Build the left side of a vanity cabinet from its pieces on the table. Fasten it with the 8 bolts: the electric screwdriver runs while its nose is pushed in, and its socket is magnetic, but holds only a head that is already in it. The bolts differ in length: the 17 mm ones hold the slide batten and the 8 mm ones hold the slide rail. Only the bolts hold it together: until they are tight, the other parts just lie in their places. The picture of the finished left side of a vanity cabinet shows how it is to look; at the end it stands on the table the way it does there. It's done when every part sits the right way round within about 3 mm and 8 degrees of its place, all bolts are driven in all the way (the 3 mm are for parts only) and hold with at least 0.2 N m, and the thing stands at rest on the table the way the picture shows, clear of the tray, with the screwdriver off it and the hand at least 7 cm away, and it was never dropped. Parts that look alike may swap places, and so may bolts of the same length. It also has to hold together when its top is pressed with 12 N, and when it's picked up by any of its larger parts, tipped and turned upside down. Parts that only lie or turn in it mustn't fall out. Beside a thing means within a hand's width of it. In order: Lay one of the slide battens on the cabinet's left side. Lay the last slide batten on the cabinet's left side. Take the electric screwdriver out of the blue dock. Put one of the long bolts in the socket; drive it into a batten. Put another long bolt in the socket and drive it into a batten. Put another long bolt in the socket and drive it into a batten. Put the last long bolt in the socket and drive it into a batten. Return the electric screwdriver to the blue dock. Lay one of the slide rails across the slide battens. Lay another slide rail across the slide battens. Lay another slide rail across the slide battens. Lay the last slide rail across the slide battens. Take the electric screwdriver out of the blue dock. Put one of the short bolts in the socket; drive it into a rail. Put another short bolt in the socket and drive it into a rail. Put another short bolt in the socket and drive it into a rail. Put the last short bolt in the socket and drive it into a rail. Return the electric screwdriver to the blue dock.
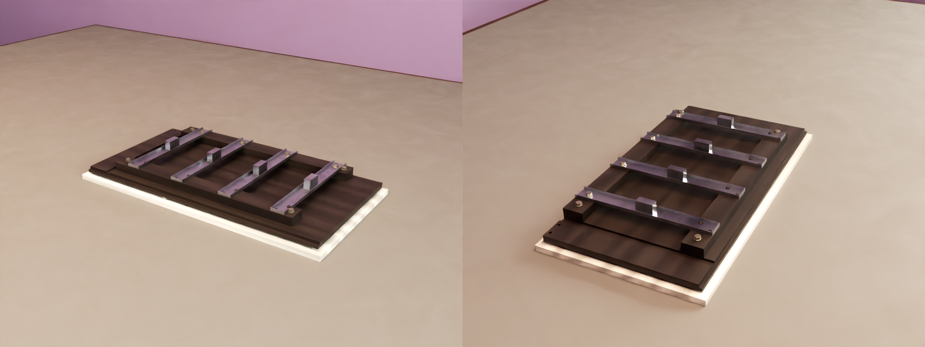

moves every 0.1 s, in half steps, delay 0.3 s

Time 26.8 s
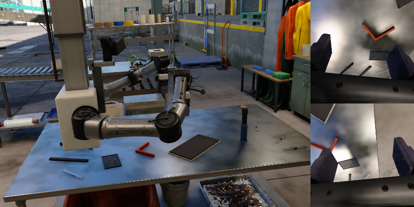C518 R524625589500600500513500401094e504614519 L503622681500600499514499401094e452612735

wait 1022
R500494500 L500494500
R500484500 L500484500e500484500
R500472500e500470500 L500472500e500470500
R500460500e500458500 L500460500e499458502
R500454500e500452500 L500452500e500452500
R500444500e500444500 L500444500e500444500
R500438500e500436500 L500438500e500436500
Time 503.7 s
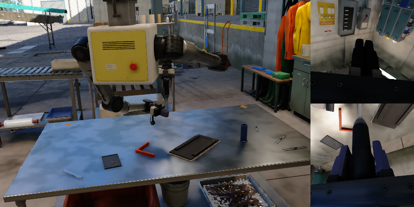C518 R509619691495597475598500480035e583578664 L509665692574516435566501575002e426631662

R500512500 L502496501
hold
hold
hold
hold
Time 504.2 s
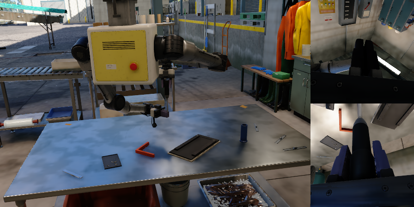C518 R509620691495597475598500480035e583579664 L509665692575504434566501575002e429630663

R499500497 L501498498
R499494497
L500496500
hold
R500502500
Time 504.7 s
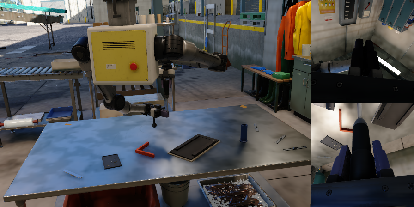C518 R509619691495597475598500480035e583579664 L509665692575504434566500575003e429630663

hold
hold
hold
hold
hold
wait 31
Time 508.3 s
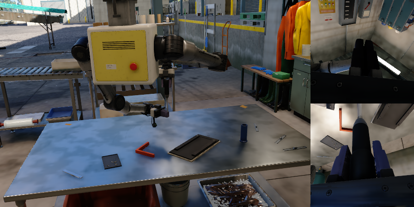C518 R508619691495597475598500480035e583579664 L509665692575504434566500575002e429630663

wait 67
L502500501498500499509
hold
hold
hold
hold
hold
hold
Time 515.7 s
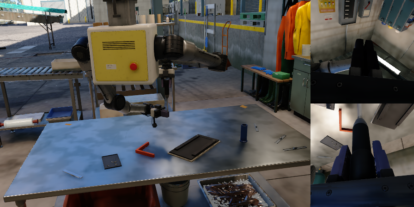C518 R509619691495597475598500480035e583579664 L509665692575504434566501575004e429630663

hold
L497500501
L494502504
L488504511
R500496500 L479508518502500501500
R500492500 L473512522504498499500
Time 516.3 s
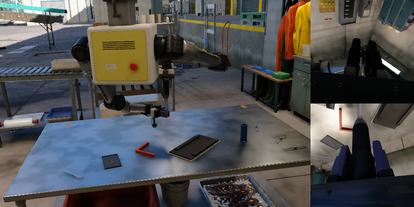C518 R508619691495597475598500480035e583579664 L509665692575504434566501575011e429630663

R503486499 L474512514512498502500
R508484494 L477512500520498503500
R522490480 L479510486528498504500
R536500464 L481510476534498506500
R550510448 L480508472536498506500
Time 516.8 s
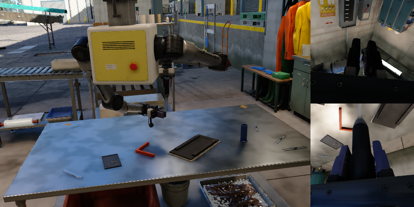C518 R509617690495597475598500480035e583578664 L503667696576509436565497576011e426630665

R560514438 L479510469536500506500e451522459
R566516434 L477510469536502506500
R567516435 L475510468536502506500
R564516438 L474510465535504508500
R558514442 L472510465535504508500
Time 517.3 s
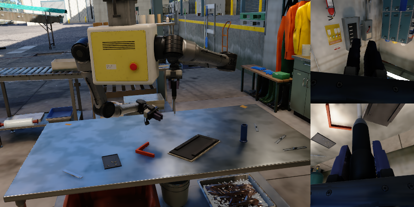C518 R521619678495597476598500480035e593576651 L497670689575533443565476572011e414636654

R544510458 L471508462535506508500
R528506474 L470508460533508509500
R513502488 L468508459533508509500
L466508458535508510500
L462510453534510512500
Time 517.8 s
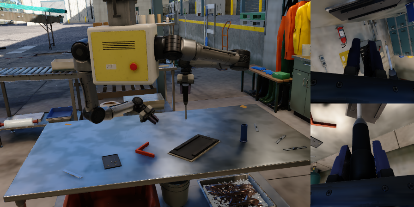C518 R536623663495597475598500480035e604570628 L490672679570556455571458557011e401640643

L462510453531510513500
L460510450531512513500
L459508447531512513500
L458510445531514515500
L456510444530514517500
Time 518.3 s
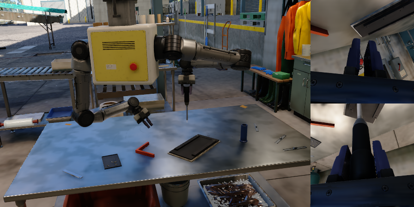C518 R537623662495597475598500480035e605570626 L480674667559575471580452536011e387640633

L455510442530514517500
L453510439529514519500
L452510437528516518500
L450510436527516520500
L448510435526516522500
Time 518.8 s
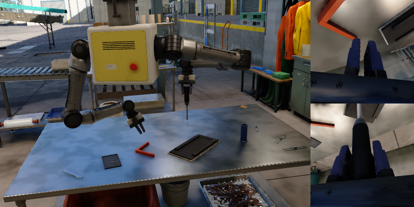C518 R537623662495597475598500480035e605570626 L468677651544589488590457511011e375637623

L448510431524516521500
L444510430524516521500e461474459
L443510427524516523500
L441510426524516523500
L444510430520516522500
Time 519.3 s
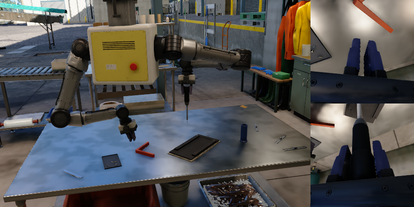C518 R537623662495597475598500480035e605570626 L454680632525597506596476488011e364631610

L457506447515512518500
L473504467511508512500e489488488
L489502483504504506500
L497502497
hold
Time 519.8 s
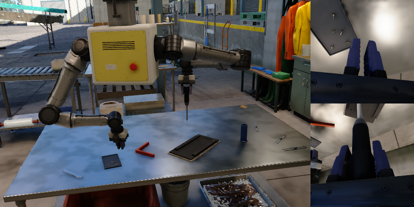C518 R537623662495597475598500480035e605570626 L440682615509597522596497472011e356623599

L500500500
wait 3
B500500496
B499502485
B498505470
B497508455
B496510443
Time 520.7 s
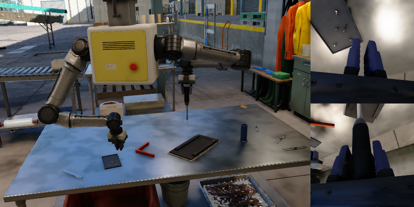C518 R537623662495597475598500480035e605570625 L439682614508597523596499471011e355623599

B495511435
B494512431
B494511431
B494510434
B494509442
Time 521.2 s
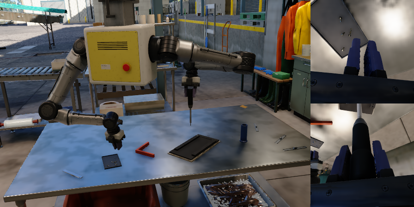C518 R541623646491597477593500463035e601570598 L435682616512597521589499455011e350623617

B494507453
B496504466
B498502482
hold
hold
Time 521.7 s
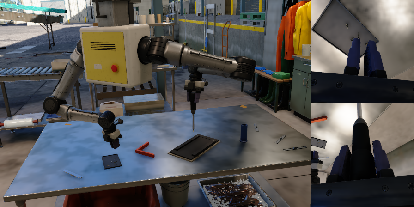C518 R541623623485597479582500442035e589570563 L432682619516597518576499435011e349623639

hold
hold
hold
hold
hold
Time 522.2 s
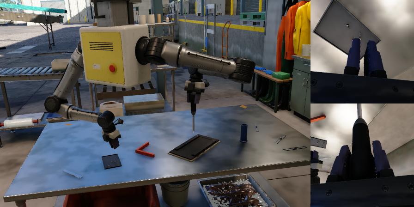C518 R541623620485597480580500440035e586570558 L431682619517597517574499433011e349623642

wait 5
R500500500
R500508500
R500520500
R500536500
R501546498
R501554498
R500556500
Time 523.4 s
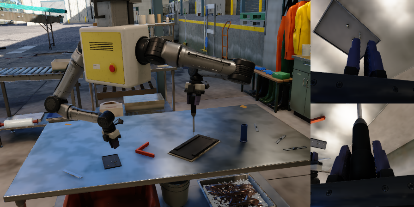C518 R541627620485597480580500440035e586571558 L431682619517597517574499433011e349623642

R500558500
R502556501
R500552500
R500546500
R501534498
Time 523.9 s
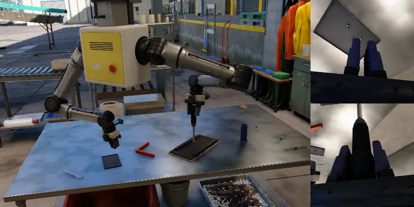C518 R541643620485597480580500440035e584577559 L431682619517597517574499433011e349623642

R500520500
hold
hold
hold
hold
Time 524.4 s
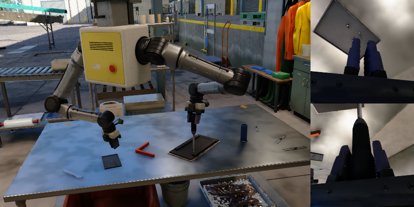C518 R541653620485597480580500440035e583582560 L431682619517597517574499433011e349623642

hold
hold
hold
hold
hold
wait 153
